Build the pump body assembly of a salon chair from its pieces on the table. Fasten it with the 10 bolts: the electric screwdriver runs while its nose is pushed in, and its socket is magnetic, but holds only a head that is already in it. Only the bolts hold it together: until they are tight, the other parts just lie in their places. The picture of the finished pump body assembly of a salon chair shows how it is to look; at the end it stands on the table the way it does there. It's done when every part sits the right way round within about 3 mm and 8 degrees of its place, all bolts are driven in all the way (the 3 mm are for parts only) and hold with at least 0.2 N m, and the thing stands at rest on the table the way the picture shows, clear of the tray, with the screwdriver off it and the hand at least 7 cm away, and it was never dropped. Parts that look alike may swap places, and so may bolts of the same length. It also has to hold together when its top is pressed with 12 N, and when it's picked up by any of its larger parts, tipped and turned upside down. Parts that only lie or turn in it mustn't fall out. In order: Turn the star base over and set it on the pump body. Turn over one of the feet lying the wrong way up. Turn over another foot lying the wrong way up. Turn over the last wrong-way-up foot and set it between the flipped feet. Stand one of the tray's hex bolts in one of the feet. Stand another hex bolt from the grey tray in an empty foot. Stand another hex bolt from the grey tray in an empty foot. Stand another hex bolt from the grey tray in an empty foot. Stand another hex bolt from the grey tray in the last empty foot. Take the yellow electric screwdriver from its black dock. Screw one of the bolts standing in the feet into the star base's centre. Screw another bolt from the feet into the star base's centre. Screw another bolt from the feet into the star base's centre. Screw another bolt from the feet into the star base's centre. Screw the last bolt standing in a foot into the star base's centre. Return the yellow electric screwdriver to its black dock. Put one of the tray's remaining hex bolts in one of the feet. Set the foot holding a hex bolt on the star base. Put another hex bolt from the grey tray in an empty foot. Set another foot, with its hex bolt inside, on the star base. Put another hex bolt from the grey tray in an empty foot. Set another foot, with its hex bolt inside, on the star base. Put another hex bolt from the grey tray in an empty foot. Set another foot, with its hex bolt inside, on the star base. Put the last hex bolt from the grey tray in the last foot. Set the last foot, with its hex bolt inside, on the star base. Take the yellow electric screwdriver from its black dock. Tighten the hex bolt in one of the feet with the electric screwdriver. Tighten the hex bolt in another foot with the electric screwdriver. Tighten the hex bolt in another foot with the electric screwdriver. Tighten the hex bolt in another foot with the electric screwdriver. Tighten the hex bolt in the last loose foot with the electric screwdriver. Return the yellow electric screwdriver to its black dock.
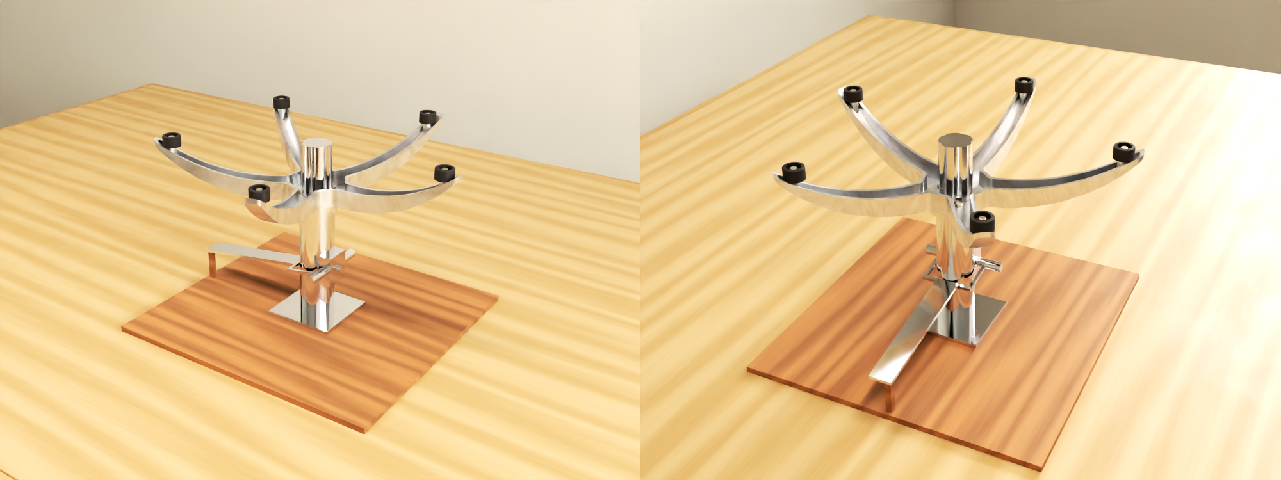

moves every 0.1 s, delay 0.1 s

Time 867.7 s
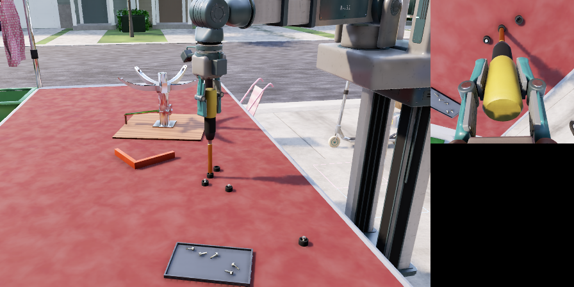C522 R498567482499600501576500566034e518511496

hold
hold
hold
hold
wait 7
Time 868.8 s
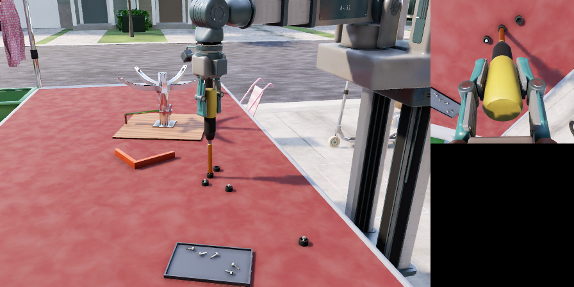C522 R498567482499600501576500566034e518511496

hold
hold
hold
hold
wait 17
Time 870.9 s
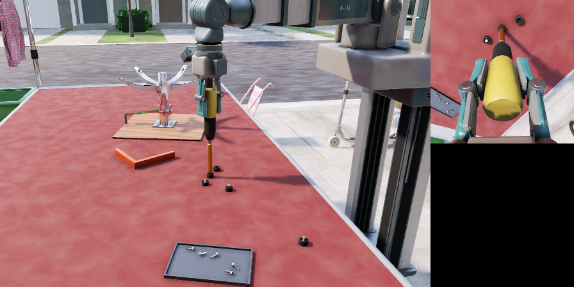C522 R498567482499600501576500566034e518511496

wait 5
R500498500
R500496500
R500491500
R501486500
R501482500
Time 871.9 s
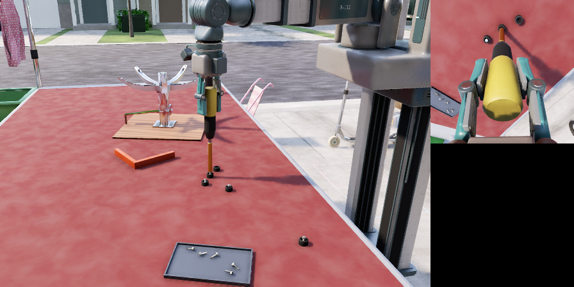C522 R498566482499600501576500566034e518511496

R501479500
R500479500
R500482500
R500488500
